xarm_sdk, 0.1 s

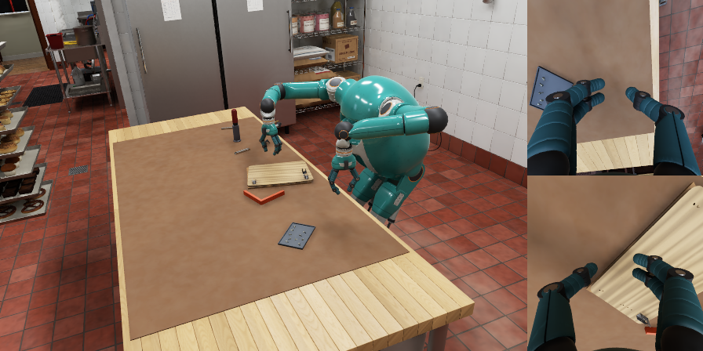R 483 -201 842, 0 0 -100, -48 88 0, 50, tips 0 -34 145, 12 33 147, -12 33 146. L 410 399 893, 0 0 -100, -96 27 0, 29, tips 0 24 145, 12 -22 146, -12 -23 146. Base. Camera 1119 1621 1669, -27 -85 -45, -94 34 -7
right.set_servo_cartesian([483.2, -200.6, 842.3, 179.7, 0.1, -151.2])
right.set_gripper_position(336)
right.move_thumb(0.0, -34.0, 145.4)
right.move_index(11.5, 33.1, 146.7)
right.move_middle(-11.5, 32.8, 146.5)
left.set_servo_cartesian([410.4, 398.7, 893.0, -179.8, 0.0, -105.8])
left.set_gripper_position(197)
left.move_thumb(0.0, 23.9, 145.5)
left.move_index(11.5, -22.3, 146.4)
left.move_middle(-11.5, -22.7, 146.4)
base.move(0.0, 0.0, 0.0)

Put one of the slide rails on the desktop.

right.set_servo_cartesian([500.5, -248.4, 842.2, 179.7, 0.1, -160.2])
right.set_gripper_position(337)
right.move_thumb(0.0, -34.4, 145.4)
right.move_index(11.5, 33.2, 146.6)
right.move_middle(-11.5, 32.9, 146.4)
left.set_servo_cartesian([410.3, 398.4, 893.2, -179.9, -0.1, -105.7])
left.move_thumb(0.0, 23.8, 145.5)
left.move_index(11.5, -23.2, 146.3)
left.move_middle(-11.5, -22.8, 146.4)
base.move(0.0, 0.1, 0.0)
